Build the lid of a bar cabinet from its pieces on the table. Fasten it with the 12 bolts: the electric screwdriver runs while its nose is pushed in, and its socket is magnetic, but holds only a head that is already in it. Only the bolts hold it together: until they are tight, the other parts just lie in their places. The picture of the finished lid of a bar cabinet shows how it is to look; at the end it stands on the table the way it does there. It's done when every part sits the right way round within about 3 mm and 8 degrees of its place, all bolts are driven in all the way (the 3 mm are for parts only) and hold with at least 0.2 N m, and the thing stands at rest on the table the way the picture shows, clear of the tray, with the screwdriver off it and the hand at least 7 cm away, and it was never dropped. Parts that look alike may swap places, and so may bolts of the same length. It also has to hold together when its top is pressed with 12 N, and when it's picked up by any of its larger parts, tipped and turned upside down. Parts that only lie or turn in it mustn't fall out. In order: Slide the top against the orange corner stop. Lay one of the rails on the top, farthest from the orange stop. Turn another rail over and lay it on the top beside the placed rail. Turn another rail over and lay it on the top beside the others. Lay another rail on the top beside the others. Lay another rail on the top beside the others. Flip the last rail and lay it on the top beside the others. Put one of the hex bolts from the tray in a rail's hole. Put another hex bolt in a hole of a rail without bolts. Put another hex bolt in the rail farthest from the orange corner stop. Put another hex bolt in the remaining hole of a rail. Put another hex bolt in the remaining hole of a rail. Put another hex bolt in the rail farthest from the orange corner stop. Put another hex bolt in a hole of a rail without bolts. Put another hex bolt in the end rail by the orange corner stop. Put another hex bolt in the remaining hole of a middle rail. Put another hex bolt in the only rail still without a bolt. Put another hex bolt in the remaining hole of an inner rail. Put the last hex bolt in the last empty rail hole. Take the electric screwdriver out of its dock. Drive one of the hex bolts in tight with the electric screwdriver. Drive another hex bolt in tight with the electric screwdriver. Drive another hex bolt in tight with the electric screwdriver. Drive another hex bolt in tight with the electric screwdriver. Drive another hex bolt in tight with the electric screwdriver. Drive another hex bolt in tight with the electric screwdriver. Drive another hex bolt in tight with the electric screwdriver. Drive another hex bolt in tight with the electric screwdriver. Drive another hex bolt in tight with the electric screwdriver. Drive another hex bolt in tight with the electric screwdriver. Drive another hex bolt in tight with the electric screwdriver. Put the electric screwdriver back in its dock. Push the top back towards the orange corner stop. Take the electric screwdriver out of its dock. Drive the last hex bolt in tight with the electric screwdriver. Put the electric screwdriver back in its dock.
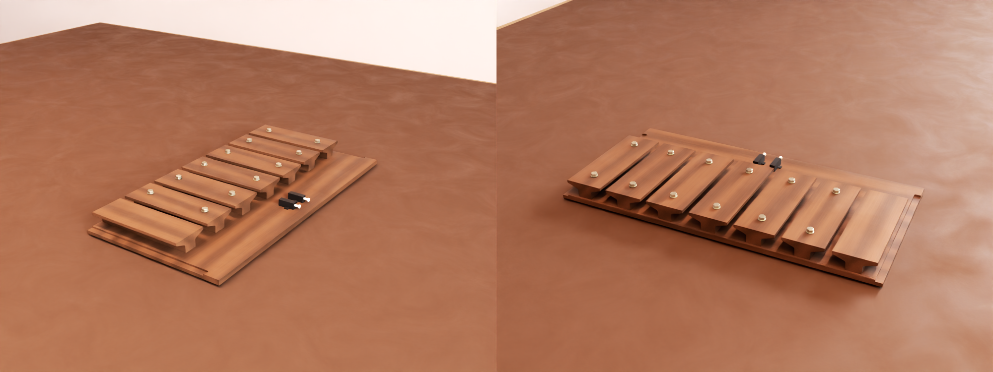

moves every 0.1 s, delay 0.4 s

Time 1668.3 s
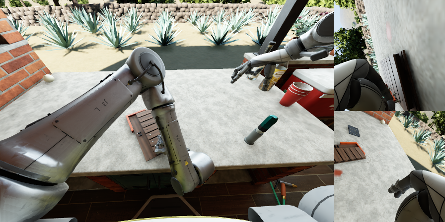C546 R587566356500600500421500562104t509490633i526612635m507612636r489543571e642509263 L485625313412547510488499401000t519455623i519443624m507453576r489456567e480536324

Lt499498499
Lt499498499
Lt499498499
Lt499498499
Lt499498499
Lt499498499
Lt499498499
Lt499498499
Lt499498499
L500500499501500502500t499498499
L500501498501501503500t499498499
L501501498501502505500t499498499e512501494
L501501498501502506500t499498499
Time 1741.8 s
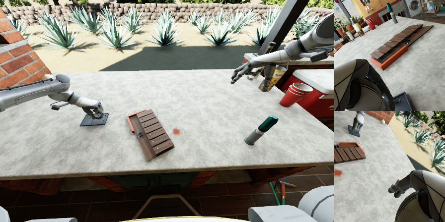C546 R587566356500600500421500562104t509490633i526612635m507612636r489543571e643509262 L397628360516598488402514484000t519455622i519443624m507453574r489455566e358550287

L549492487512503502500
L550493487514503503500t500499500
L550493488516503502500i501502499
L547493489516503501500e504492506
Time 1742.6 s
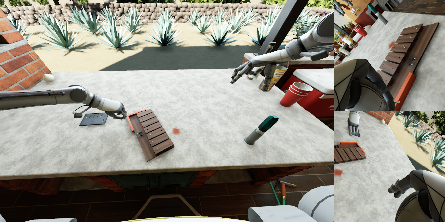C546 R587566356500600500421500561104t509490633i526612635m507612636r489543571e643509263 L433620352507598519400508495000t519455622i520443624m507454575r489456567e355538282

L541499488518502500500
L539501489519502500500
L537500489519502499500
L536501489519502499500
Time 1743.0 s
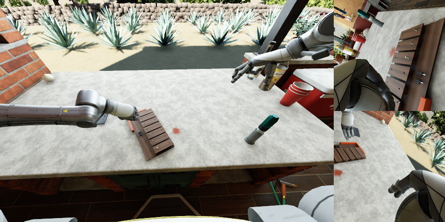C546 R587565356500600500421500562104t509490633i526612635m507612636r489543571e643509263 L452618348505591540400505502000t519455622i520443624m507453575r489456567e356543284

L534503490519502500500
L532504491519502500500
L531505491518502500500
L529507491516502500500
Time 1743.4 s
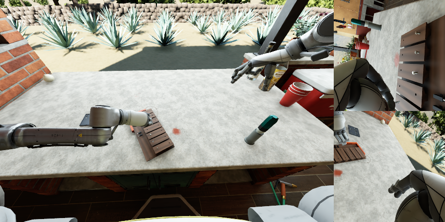C546 R587566356500600500421500561104t509490633i526612635m507612636r489543571e643509263 L471618344507576565400503507000t519455622i520443624m507453575r489456567e360568287

L522512493513501500500
L515515494508501500500
L506512496504501500500
L501507498
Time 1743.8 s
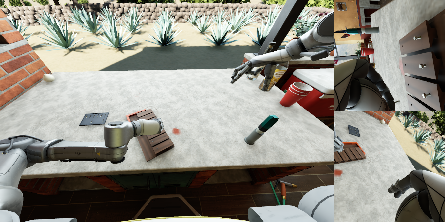C546 R587566356500600500421500561104t509490633i526612635m507612636r489543571e643509263 L484618342509558581401501510000t519455622i520443624m507453575r489456567e370591289

L499504499
L499503500
hold
L499500499
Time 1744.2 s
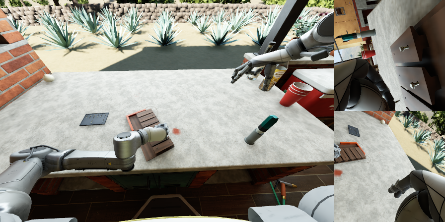C546 R587566356500600500421500561104t509490633i526612635m507612636r489543571e642509263 L491624340510547588401499512000t519454622i520443624m507453575r489456567e377604286

L499500499
L499500499
hold
hold
hold
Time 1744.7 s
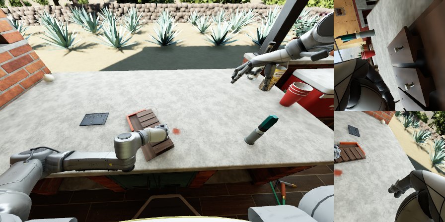C546 R587566356500600500421500562104t509490633i526612635m507612636r489543571e642509263 L491625340510547588401499512000t519454622i520443624m507453575r489456567e377605285

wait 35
L500500499e498487510
Le496471522
Le496462529
Le498460530
Le502459529
Le505458529
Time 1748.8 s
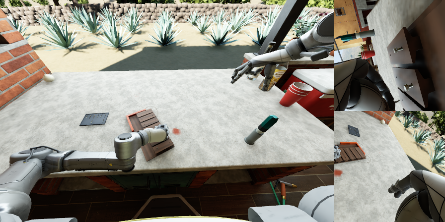C546 R587566356500600500421500562104t509490633i526612635m507612636r489543571e643509263 L491625340510547588401499512000t519454622i520443624m507453575r489456567e377603286

Le508458529
Le512458528
Le515457527
Le519457527
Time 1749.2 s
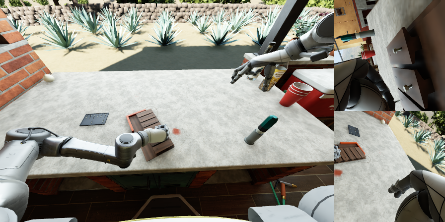C546 R587566356500600500421500561104t509490633i526612635m507612636r489543571e642509263 L491626340510547588401499512000t519454622i520443624m507453575r489456567e376587298

Le523457526
Le521464520
hold
L499499499
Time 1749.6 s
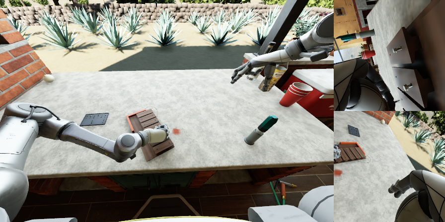C546 R587566356500600500421500562104t509490633i526612635m507612636r489543571e643509263 L491626340510547588401499512000t519454622i520443624m507453575r489456567e381570310

hold
hold
hold
hold
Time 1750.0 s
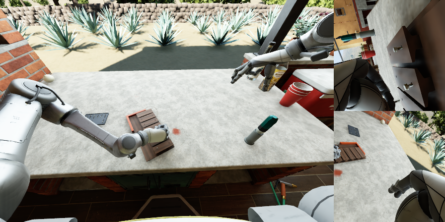C546 R587566356500600500421500562104t509490633i526612635m507612636r489543571e642509263 L491626340510547588401499512000t519454622i520443624m507453575r489456567e388556318

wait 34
L499500498502500498500e500503500
L498501497503500497500
L498502497503500497500
L499502499503500497500
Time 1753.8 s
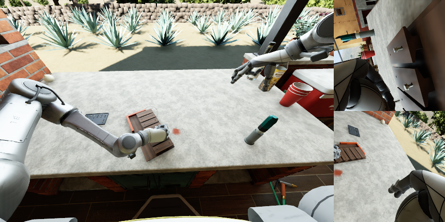C546 R587566356500600500421500562104t509490633i526612635m507612636r489543571e642509263 L491626340510547588401499512000t519454622i520443624m507453575r489456567e389556318

hold
L500501499
L500501499
hold
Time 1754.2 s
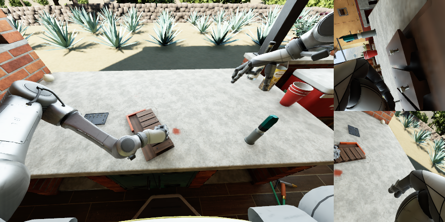C546 R587565356500600500421500562104t509490633i526612635m507612636r489543571e642509263 L491626339512544589401502512000t519454622i520443624m507453575r489456567e388558317

L499500499
hold
L499500499
hold
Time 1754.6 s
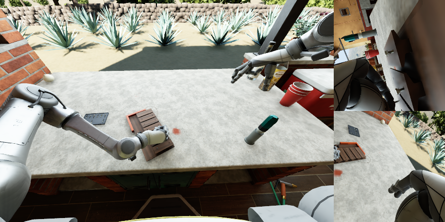C546 R587565356500600500421500562104t509490633i526612635m507612636r489543571e642509263 L491626340512543590401503512000t519454622i520443624m507453575r489456567e388560317

L499500499
L499501499
hold
hold
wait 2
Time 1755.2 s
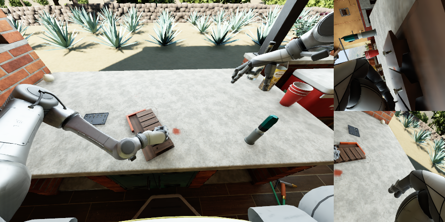C546 R587565356500600500421500562104t509490633i526612635m507612636r489543571e642509263 L491627340512543590401503512000t519454622i520443624m507453575r489456567e388560317

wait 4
L499500499m500500501r500500501
L499501499
L499501499
Lt500501500i500500499m500499501
L499500499t499504500i499497500m500500502r500500502
Lt499507500i499494500m500500502r500500503
Lt499507500i499494500m500500502
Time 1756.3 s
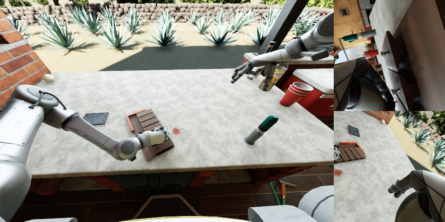C546 R587565356500600500421500562104t509490633i526612635m507612636r489543571e642509263 L491628340512543590401503512000t519454622i520443624m507454576r489456568e388561317

Lm500500502
hold
hold
hold
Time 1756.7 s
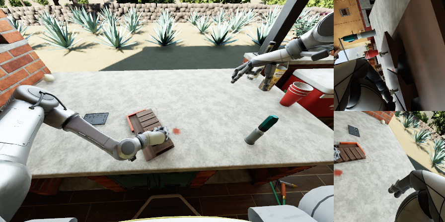C546 R587565356500600500421500561104t509490633i526612635m507612636r489543571e642509263 L491628340512543590401503512000t518458622i519440623m507453578r489456570e388561317

hold
hold
hold
hold
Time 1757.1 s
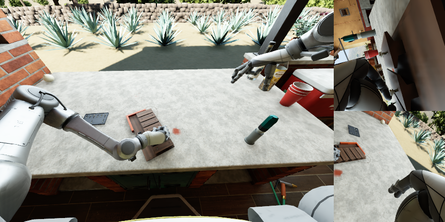C546 R587565356500600500421500562104t509490633i526612635m507612636r489543571e642509263 L491628340512543590401503512002t517463622i519437623m507453580r489456571e388561317

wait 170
L498496498
L497492497
L493485498501499501500
L486479502501497502500e492478497
L479481513501494505500t500499500
L474488527502491508500
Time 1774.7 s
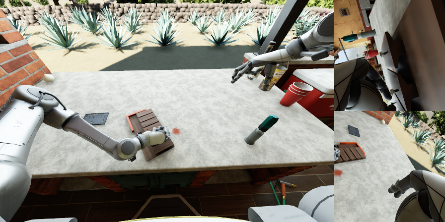C546 R587565356500600500421500562104t509490633i526612635m507612636r489543571e642509263 L491627339512543590401503512002t517463622i519437623m507453580r489456571e387561317

L471493536502489510500e498475500
Re499501502 L469494539502487511500
L468496539502487512500
L466498539502487512500e505480502
